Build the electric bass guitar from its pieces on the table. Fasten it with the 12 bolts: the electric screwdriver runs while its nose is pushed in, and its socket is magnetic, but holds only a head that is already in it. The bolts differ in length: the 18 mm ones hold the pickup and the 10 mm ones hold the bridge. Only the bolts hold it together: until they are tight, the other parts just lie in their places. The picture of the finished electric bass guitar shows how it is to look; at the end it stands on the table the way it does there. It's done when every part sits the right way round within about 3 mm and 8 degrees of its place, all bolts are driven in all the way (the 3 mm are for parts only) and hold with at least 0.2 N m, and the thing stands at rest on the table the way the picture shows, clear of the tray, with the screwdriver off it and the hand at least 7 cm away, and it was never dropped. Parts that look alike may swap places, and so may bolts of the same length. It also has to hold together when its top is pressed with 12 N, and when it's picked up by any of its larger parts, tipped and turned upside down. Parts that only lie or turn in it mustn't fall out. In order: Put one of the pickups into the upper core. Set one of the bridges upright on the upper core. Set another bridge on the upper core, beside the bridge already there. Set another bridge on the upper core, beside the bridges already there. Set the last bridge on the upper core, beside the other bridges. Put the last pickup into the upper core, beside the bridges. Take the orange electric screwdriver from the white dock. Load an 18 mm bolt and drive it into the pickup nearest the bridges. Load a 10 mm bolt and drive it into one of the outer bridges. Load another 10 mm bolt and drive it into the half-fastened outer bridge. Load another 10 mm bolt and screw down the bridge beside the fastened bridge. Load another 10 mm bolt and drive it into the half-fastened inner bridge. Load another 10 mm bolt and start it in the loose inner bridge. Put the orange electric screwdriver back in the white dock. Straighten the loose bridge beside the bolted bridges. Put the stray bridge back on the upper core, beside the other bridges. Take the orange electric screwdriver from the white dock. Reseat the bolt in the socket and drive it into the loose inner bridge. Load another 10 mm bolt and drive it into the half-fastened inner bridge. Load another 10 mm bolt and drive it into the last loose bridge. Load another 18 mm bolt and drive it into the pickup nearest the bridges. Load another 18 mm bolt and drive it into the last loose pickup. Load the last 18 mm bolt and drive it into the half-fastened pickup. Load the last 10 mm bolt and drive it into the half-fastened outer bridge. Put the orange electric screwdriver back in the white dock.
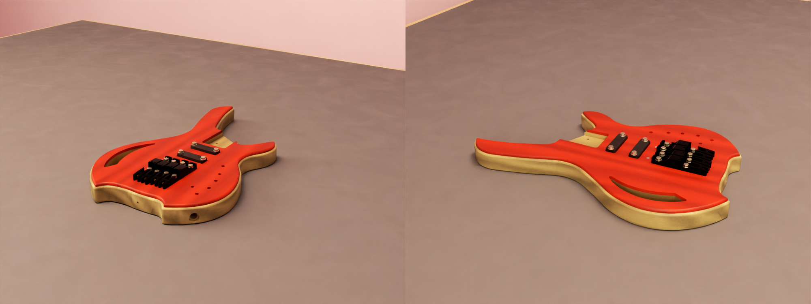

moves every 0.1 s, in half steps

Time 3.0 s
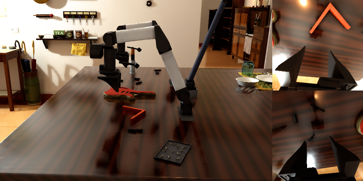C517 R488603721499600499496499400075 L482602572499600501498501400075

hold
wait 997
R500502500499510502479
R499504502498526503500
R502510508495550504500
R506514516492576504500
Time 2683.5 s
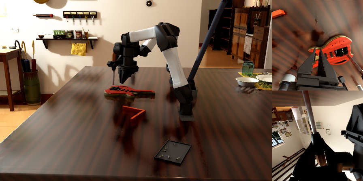C517 R465588654429508430571506429027 L484608621502600503441499581014

L502500448502448504500
L505502416504422505500
L511508389502404504500
L520510370502394504500
L525510362502390504500
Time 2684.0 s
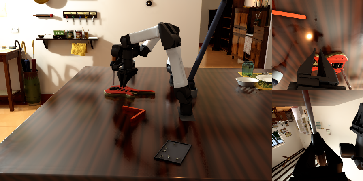C517 R465588654429508430571506429027 L486609602500600503412499547014

L527512358502388504500
L530514358502388504500
L535514361501390503500
L539514366501392503500
L541514370501392503500
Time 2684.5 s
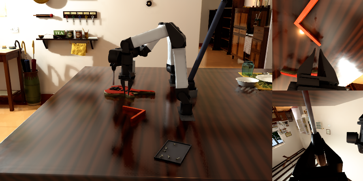C517 R465588654429508430571506429027 L493612575499600503402499483014

L543516371501394503500
L547516369501394503500
L551518367501394503500
L555518368501394503500
L557518369502394501500
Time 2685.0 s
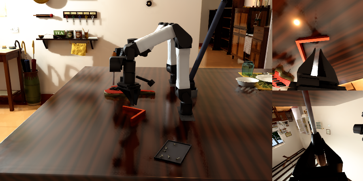C517 R465588654429508430571506429027 L502615551498600501428499430014

L557516369502394501500
L557514372502392501500
L562514372500392500500
L562512375500390500500
L564514376500390500500
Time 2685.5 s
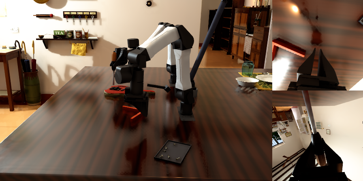C517 R465588654429508430571506429027 L516618522499600500494500400014

L567514379500388500500
L574514383501386498500
L574514386503386499500
L575514384504384498500
L574516386503388499500
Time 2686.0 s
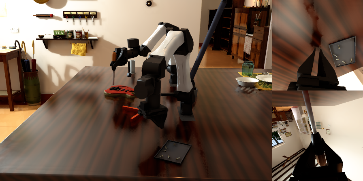C517 R465588654429508430571506429027 L531620498499600499559500420014

L570518393503396499500
L560524410500414500500
L543528430500438500500
L527530458500460500500
L512526479
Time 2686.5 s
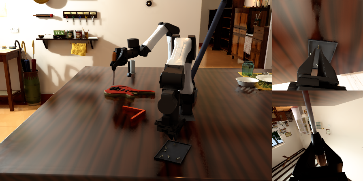C517 R465588654429508430571506429027 L541625482499600499588500453014

L506518492
L501512496
hold
hold
hold
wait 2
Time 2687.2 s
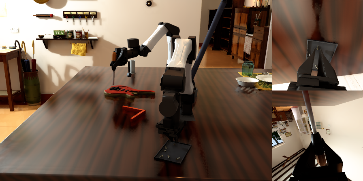C517 R465588654429508430571506429027 L541626482499600499589500455014

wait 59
L499506497
L499508497
L498512499
L500516500
L500518500
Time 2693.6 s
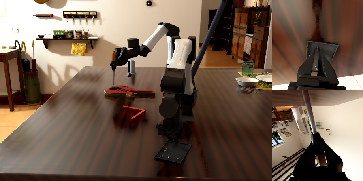C517 R465588654429508430571506429027 L541628482499600499589500455014

L498518499
L498516496
L498516496
L499512497
hold
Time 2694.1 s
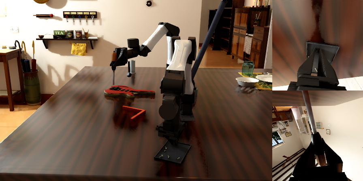C517 R465588654429508430571506429027 L542629482499600499589500455014

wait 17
L499508497
L499506497
hold
L498504499500498500497
hold
L499506497498500499497
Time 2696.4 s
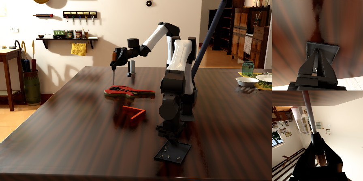C517 R465588654429508430571506429027 L541629483499600499589500455007

hold
L499506497498498499497
hold
hold
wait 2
L501506496498498499508
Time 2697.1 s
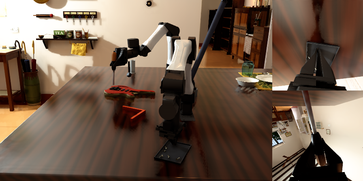C517 R465588654429508430571506429027 L541629483499600499589500455006

hold
hold
hold
L499506497
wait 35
L501504498
L501496498
L500488500500502500500
L501478503500512500500
L499468502500528500500
L498458499497554501500
